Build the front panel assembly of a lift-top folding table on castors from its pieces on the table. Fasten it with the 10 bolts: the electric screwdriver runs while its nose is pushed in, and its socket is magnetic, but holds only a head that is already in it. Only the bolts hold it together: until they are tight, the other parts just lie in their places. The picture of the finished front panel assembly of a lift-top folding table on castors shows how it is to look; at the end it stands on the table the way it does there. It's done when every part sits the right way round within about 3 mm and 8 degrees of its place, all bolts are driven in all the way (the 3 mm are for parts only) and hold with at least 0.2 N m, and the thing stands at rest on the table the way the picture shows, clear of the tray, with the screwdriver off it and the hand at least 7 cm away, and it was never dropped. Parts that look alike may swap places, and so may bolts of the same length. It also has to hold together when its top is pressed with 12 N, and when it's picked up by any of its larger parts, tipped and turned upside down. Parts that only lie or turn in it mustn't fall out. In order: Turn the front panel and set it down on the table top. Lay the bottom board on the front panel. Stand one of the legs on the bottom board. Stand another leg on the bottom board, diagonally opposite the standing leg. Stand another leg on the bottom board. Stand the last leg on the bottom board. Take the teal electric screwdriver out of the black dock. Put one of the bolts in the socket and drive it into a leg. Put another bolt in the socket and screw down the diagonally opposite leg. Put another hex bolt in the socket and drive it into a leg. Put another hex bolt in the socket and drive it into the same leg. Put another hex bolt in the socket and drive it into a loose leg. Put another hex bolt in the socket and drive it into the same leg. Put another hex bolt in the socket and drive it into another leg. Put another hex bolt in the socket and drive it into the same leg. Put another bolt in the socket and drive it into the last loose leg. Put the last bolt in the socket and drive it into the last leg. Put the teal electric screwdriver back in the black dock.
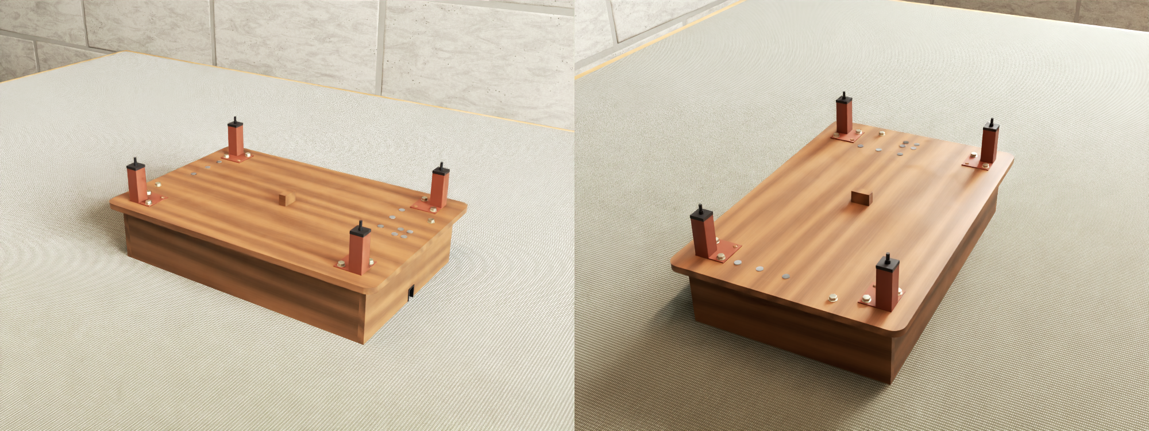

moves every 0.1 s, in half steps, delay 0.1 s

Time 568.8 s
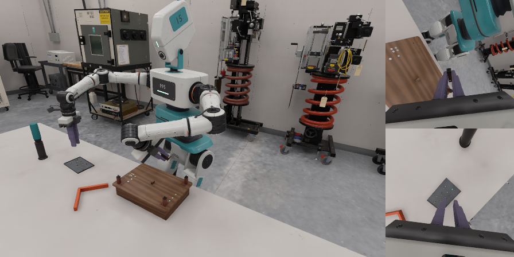C524 R345644504500600500503500600023e364561575 L472627454537569562570435531012e521571424

L441514543527544540500
L441516541527542540500
L443526541527542540500
L443534543527542540500
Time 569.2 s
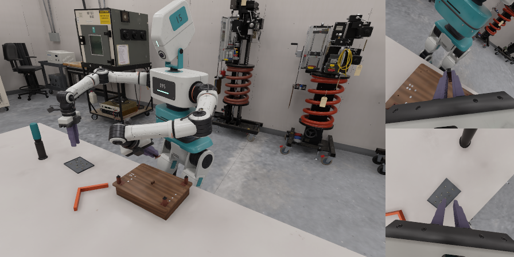C524 R346644504500600500503500600023e364562575 L461630463537567564588453497012e512575425

L443544543528542542500
L445552543525540540500
L453550538521534534500
L462544529516528529500
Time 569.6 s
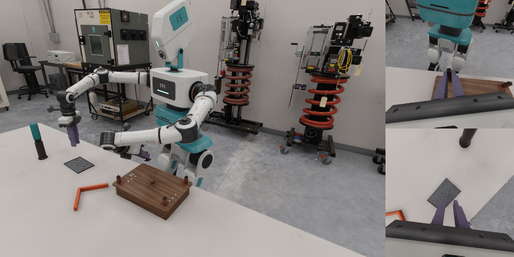C524 R346644504500600500503500600023e364562575 L450640472538565566591485462012e499584430

L475532518512518521500
L485522511507510511500
L492510505502504506500
hold
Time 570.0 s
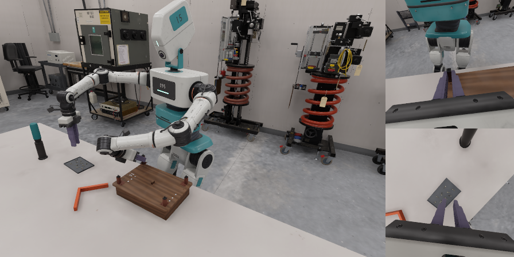C524 R346644504500600500503500600023e364562575 L445647476538564566587500450012e493589434

hold
hold
hold
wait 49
L500506498
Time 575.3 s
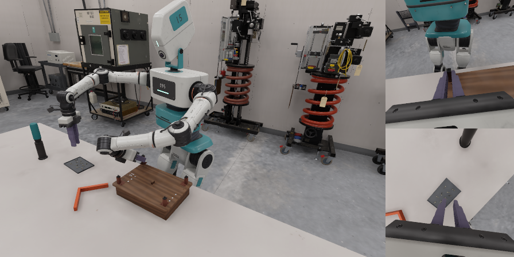C524 R346644504500600500503500600023e364562575 L445646476538565566587500450012e493589434

L500514498
L502520498
L502522496
L500520496
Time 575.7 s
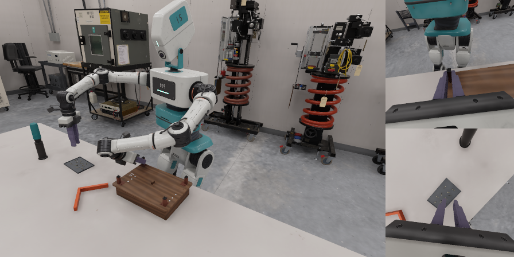C524 R346644504500600500503500600023e364562575 L445650475538565566587500450012e493590435

L500514498
L500508498
L500506500
hold
